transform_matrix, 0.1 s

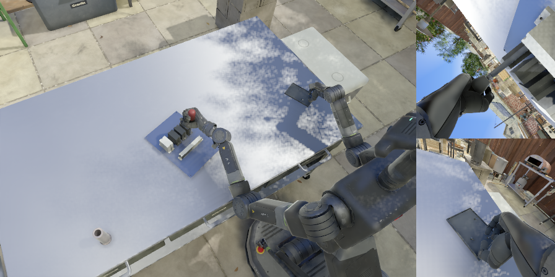R 563 -339 41, 20 15 -97, 71 -70 4, 5, tips 18 32 106, 18 61 108, 7 43 74, -10 40 66, -21 39 60. L 700 364 151, 50 86 -5, -86 51 8, 0, tips 35 -63 103, 20 -36 70, 5 -35 70, -9 -31 65, -21 -30 63. Base. Camera 28 654 1244, 41 -28 -87, -50 -86 4
right matrix: 0.671 0.714 0.201 0.563 0.700 -0.699 0.147 -0.339 0.245 0.042 -0.968 0.041; gripper: 0.005; thumb: 0.018 0.032 0.106; index: 0.018 0.061 0.108; middle: 0.007 0.043 0.074; ring: -0.010 0.040 0.066; little: -0.021 0.039 0.060
left matrix: -0.090 -0.859 0.503 0.700 0.000 0.505 0.863 0.364 -0.996 0.077 -0.045 0.151; gripper: 0.000; thumb: 0.035 -0.063 0.103; index: 0.020 -0.036 0.070; middle: 0.005 -0.035 0.070; ring: -0.009 -0.031 0.065; little: -0.021 -0.030 0.063
base: 0.000 0.000 0.000

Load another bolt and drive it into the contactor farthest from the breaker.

right matrix: 0.670 0.715 0.201 0.563 0.701 -0.698 0.146 -0.339 0.244 0.043 -0.969 0.041; gripper: 0.006; little: -0.022 0.040 0.059
left matrix: -0.087 -0.861 0.501 0.699 0.007 0.503 0.864 0.364 -0.996 0.079 -0.037 0.145; thumb: 0.034 -0.065 0.102; index: 0.020 -0.044 0.058; middle: 0.006 -0.045 0.056; ring: -0.010 -0.042 0.056; little: -0.022 -0.041 0.047
